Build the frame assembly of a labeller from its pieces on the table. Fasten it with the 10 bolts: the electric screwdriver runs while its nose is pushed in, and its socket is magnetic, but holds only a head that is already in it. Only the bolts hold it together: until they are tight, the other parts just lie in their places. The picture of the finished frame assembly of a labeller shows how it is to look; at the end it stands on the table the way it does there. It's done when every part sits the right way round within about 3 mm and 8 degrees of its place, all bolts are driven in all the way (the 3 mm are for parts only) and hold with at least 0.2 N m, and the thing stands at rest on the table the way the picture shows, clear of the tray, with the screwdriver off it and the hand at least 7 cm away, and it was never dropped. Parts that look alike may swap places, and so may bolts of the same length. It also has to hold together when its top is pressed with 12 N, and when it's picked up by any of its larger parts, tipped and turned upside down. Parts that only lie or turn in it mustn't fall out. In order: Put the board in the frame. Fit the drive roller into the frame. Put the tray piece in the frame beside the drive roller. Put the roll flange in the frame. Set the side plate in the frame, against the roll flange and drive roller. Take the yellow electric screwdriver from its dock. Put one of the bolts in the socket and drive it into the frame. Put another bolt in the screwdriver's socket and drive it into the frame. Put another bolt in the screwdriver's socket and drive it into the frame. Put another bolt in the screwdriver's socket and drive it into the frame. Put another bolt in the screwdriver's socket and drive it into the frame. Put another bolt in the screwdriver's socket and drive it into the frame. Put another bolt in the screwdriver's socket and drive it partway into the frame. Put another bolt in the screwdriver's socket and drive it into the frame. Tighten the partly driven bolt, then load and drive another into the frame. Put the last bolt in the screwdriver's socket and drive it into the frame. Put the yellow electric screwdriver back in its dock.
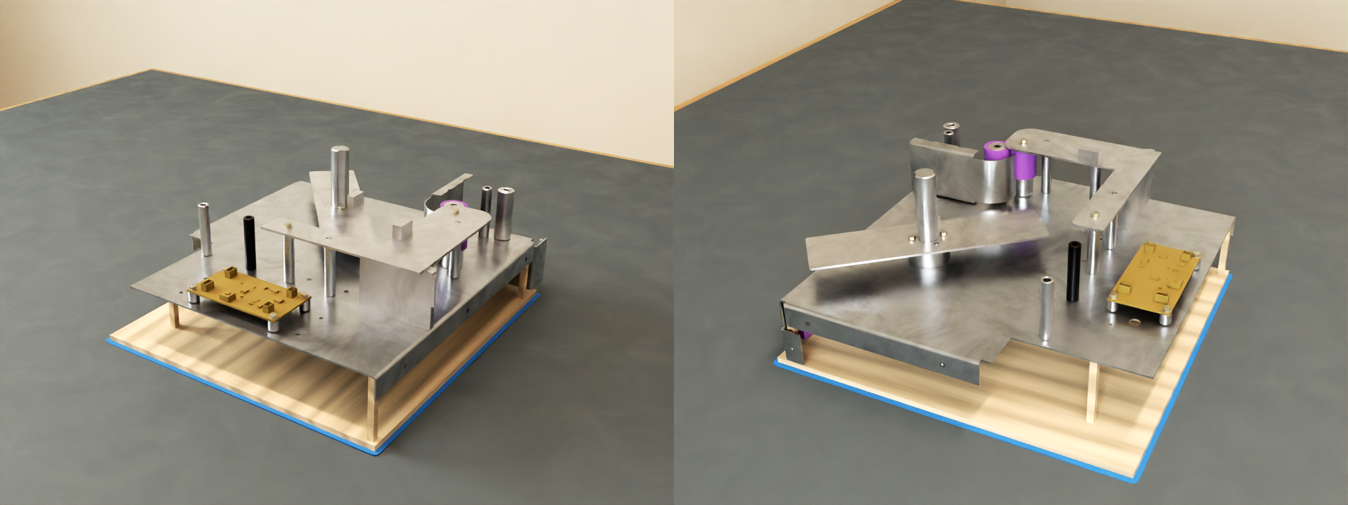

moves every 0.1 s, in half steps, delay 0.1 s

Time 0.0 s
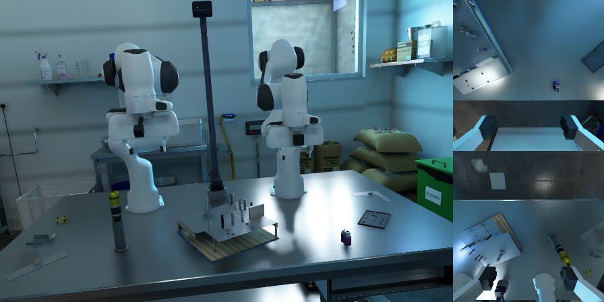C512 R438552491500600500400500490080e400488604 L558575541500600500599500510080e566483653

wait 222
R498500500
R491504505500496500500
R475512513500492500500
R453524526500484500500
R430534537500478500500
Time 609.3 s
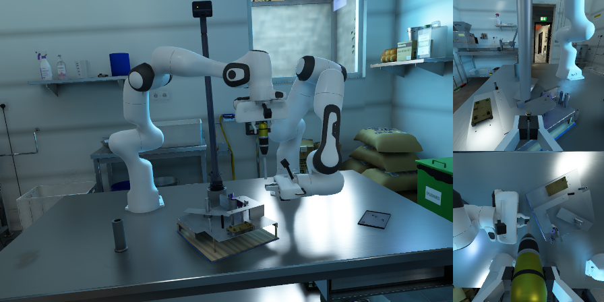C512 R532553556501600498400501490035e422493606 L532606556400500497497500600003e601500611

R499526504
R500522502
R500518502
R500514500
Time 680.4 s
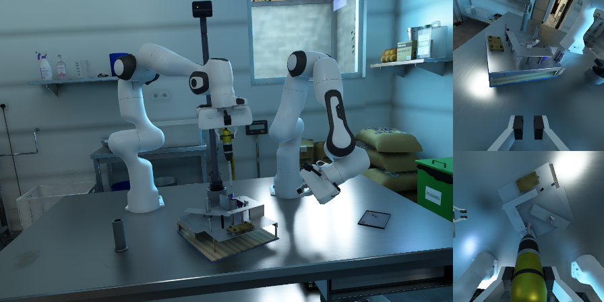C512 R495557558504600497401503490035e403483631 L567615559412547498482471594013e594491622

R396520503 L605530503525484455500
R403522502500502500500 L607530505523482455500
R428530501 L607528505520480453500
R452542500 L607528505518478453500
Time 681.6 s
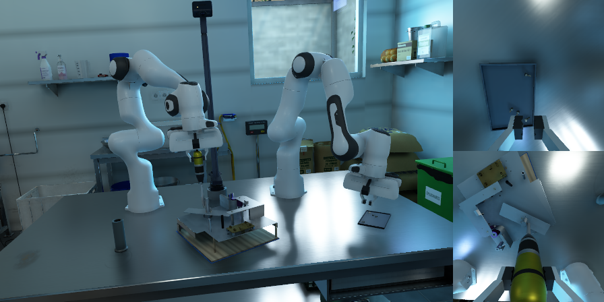C512 R469576558504600496401504491035e394483645 L635631562489599499416491554013e597492623

L539528503500490480500
L516518502e499510478
L504510501
L500504500500500498500
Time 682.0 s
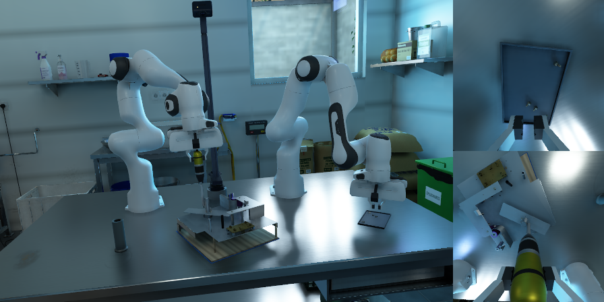C512 R469576558504600496401504491035e394483645 L642636562500600499412500548013e600496617

hold
L498500500
hold
L500500500
hold
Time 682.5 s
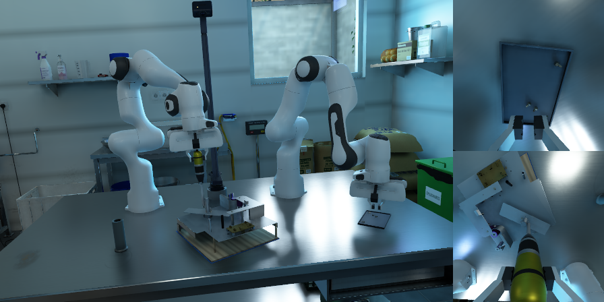C512 R469576558504600496401504491035e394483645 L642637563500600499412501548013e599496617

hold
hold
hold
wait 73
L500500500500502500505
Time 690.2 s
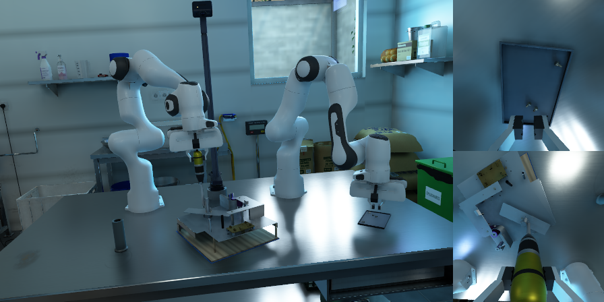C512 R469576558504600496401504491035e394483645 L642637563500600499412501548013e599496617

L500502500500512500500
L502502500500528500500e498502496
L504500501500550500500
L504500501500570500500
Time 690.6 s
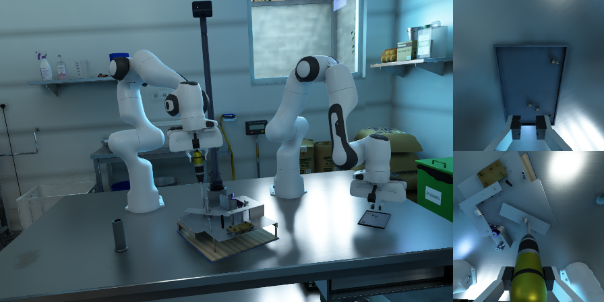C512 R469576558504600496401504491035e394483645 L642637562500600499420501561018e600496616

L507500505500582500500
L505502505500588500500
L507502505500590500500
L504502503500588500500
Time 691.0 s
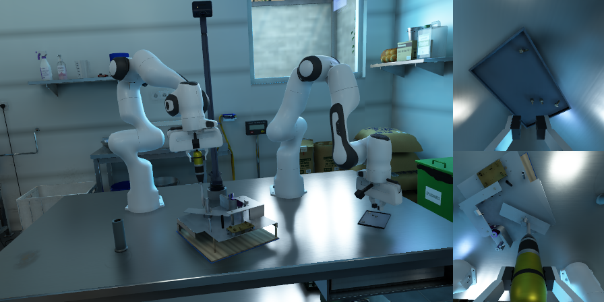C512 R469576558504600496401504491035e394483645 L643637563500600499471501596018e602496618

L506500503500582500500
L504500503500568500500
L504500501500546500500
L502500500500524500500
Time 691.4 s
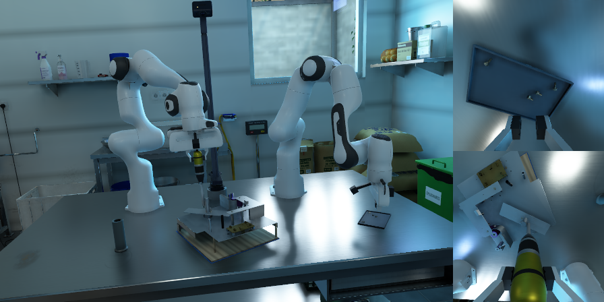C512 R469576558504600496401504491035e394483645 L644637564500600500526500596018e605497621

L500500500500508500500
hold
hold
L502500500500500500500
hold
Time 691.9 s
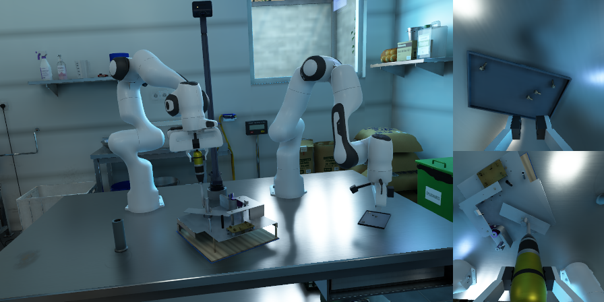C512 R469576558504600496401504491035e394483645 L645637564499600500533500594018e606497621

L500500500
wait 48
L500500500500498500497
L500500500500492500496e504500503
L498502500500482500509
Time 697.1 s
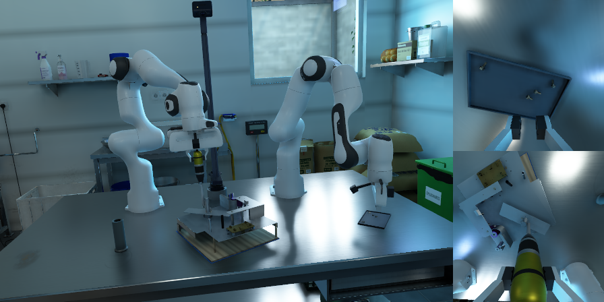C512 R469576558504600496401504491035e394483645 L645637564499600500533500595018e606497621

L496502499500462500497
L494502497500442500500
L494500497500428500500
L492500499500422500497
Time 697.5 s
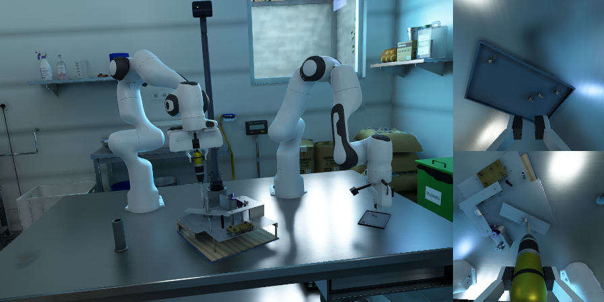C512 R469576558504600496401504491035e394483645 L644638564500600500506500600014e605497620

L492500497500418500500
L492500497500420500500
L492500497500426500500
L494500499500438500500
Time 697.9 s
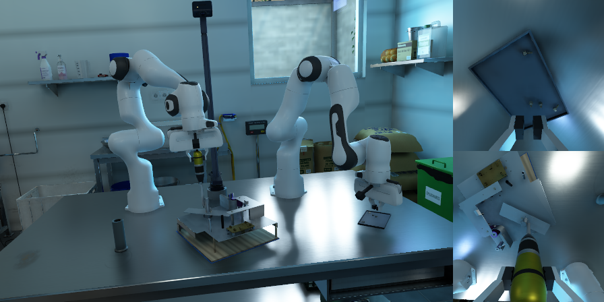C512 R469576558504600496401504491035e394483645 L642638563500600499449500586011e601496617

L498500498500458500500
L500500500500478500504
L500500500500492500500
L500500500502498500497
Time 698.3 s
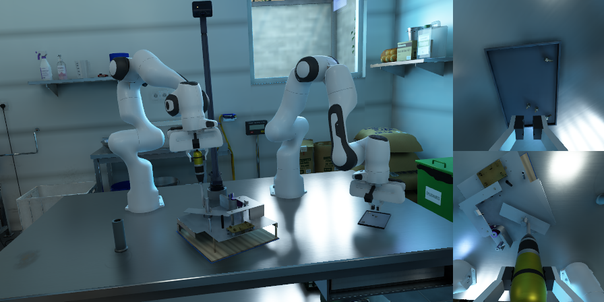C512 R469576558504600496401504491035e394483645 L642638563500600499423500563014e599496615

hold
hold
hold
hold
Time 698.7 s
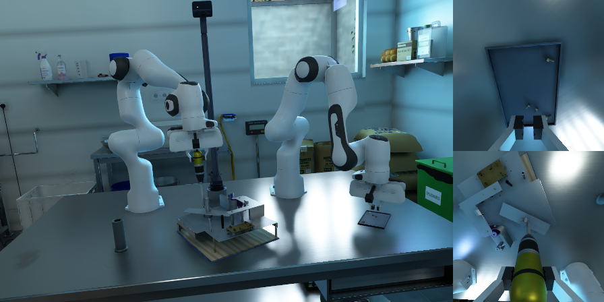C512 R469576558504600496401504491035e394483645 L642638563500600500422500563011e599496615

hold
hold
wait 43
L500500500500502500506
L500502500500508500500
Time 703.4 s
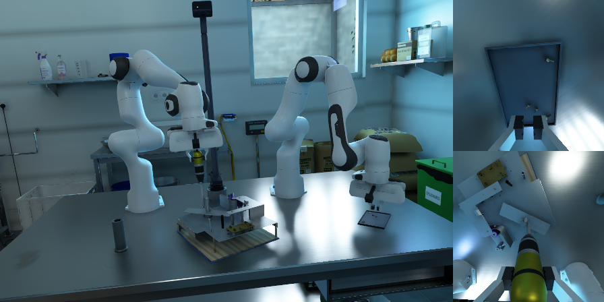C512 R469576558504600496401504491035e394483645 L642638563500600500422500563011e599496615

L500502500500516500500
L504500501500536500500e513500510
L506498503498556500500
L508498503498572500500
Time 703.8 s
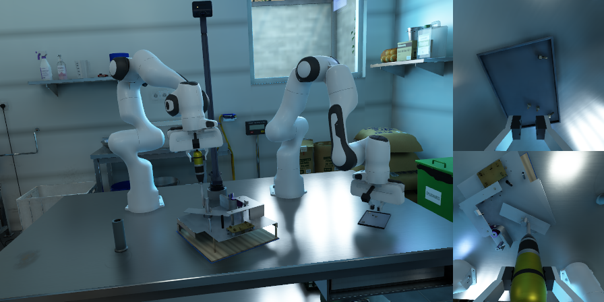C512 R469576558504600496401504491035e394483645 L642638563500600500436500577017e600496616

L508500503500580500500
L508500503500582500500
L506500503500580500500
L504500501500574500500
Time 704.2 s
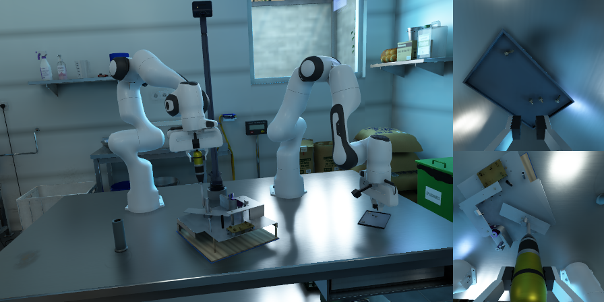C512 R469576558504600496401504491035e394483645 L644638564500600500490500600017e604497619

L504500503500564500500
L504500503500546500500
L504500503500526500500
hold
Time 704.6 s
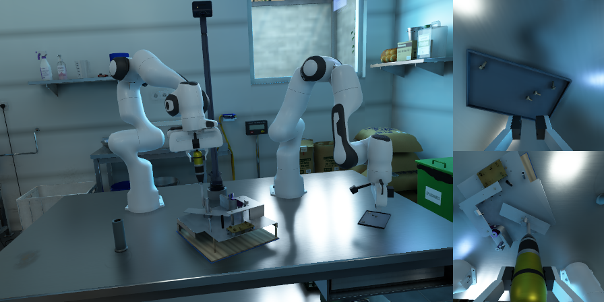C512 R469576558504600496401504491035e394483645 L645638564500600500532500595017e606497621

L500500500
L500500500500500500500
L500500500
hold
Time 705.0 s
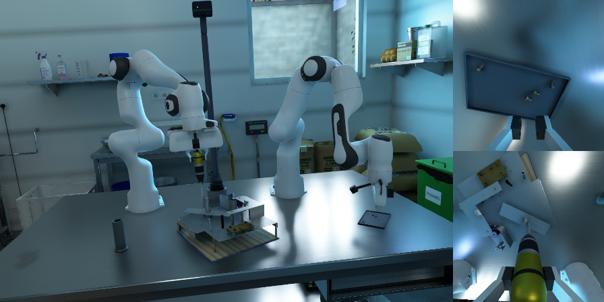C512 R469576558504600496401504491035e394483645 L645638564500600500534500594017e606497621

hold
hold
hold
hold
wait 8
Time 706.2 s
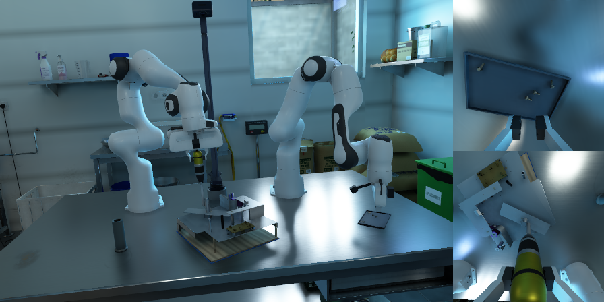C512 R469576558504600496401504491035e394483645 L645638564500600500534500594017e606497621

hold
hold
hold
hold
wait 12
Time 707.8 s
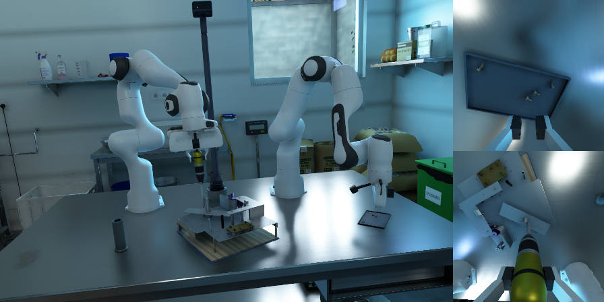C512 R469576558504600496401504491035e394483645 L645638564500600500534500594017e606497621

hold
hold
hold
hold
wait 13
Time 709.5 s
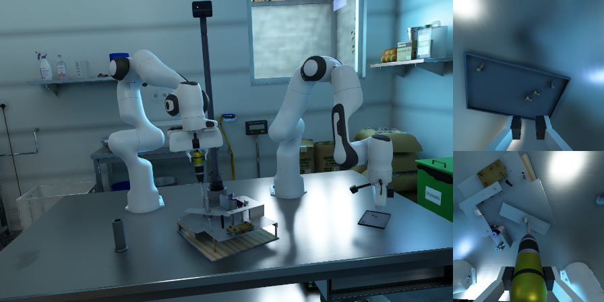C512 R469576558504600496401504491035e394483645 L645638564500600500534500594017e606497621

hold
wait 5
L500500500500498500497
L500500500500490500496
L498500500500478500509
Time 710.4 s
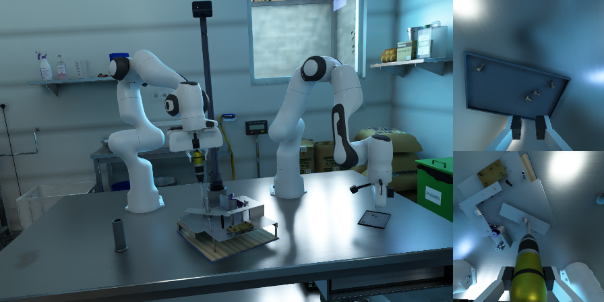C512 R469576558504600496401504491035e394483645 L645638564500600500533500594014e606497621

L496500497500460500500e498500498
L493500495500442500497
L494500497500426500500
L492500497500420500500
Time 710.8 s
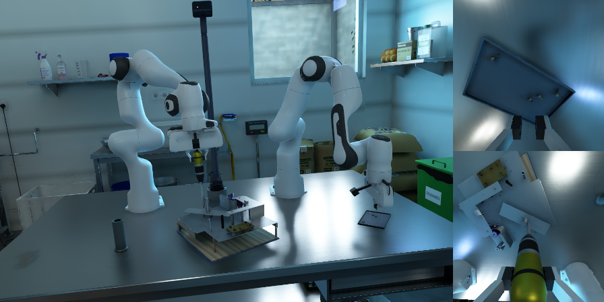C512 R469576558504600496401504491035e394483645 L644638564500600500499500600016e605497620

L492500497500418500500
L491500495500420500500
L494498497500426500500
L494498497500440500500
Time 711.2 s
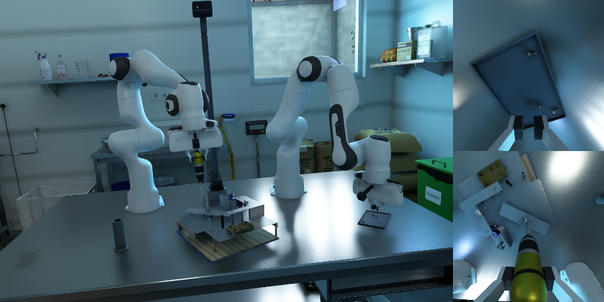C512 R469576558504600496401504491035e394483645 L642638563500600499442500581013e601496617

L496500499500460500500
L498502498500478500500
hold
hold
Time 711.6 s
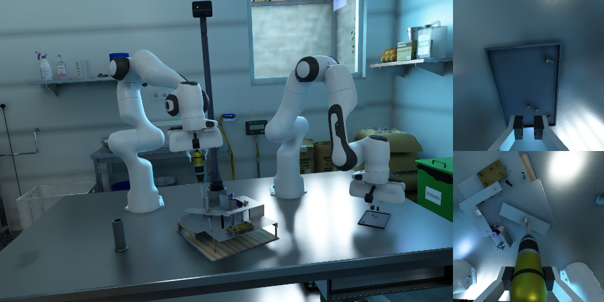C512 R469576558504600496401504491035e394483645 L641638563500600499422500562013e599496616

hold
hold
hold
hold
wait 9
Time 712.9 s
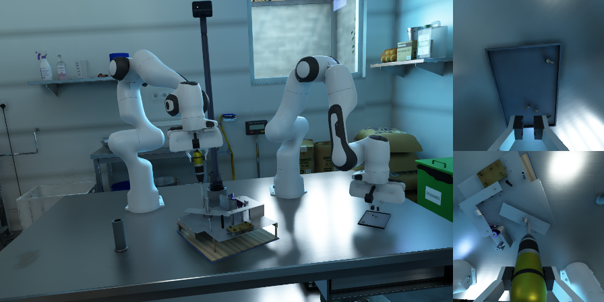C512 R469576558504600496401504491035e394483645 L641638563500600499422500563013e599496615

hold
hold
hold
hold
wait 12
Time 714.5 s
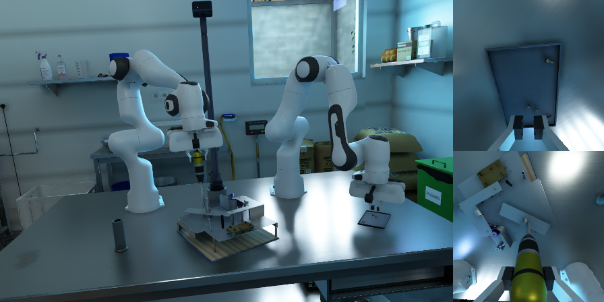C512 R469576558504600496401504491035e394483645 L641638563500600499422500563013e599496615

hold
hold
hold
hold
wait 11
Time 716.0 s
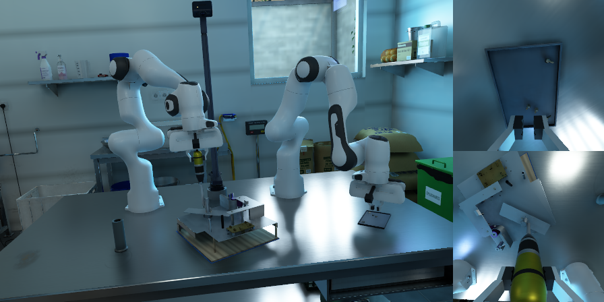C512 R469576558504600496401504491035e394483645 L641638563500600499422500563013e599496615

hold
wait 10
R500498498 L500504500500498500500
R502500498 L500508500500496500500
R501504496 L500518502500494500500
